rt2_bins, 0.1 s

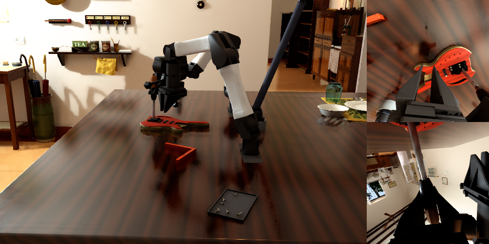R 464 -27 914, 69 71 -13, -71 70 0, 27. L 403 98 872, 2 -1 -100, 59 -80 2, 24. Camera 263 1599 1262, 4 -96 -28, -100 -4 1

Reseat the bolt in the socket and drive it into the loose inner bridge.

0 128 128 128 128 128 128 196 128 128 128 128 128 128 172
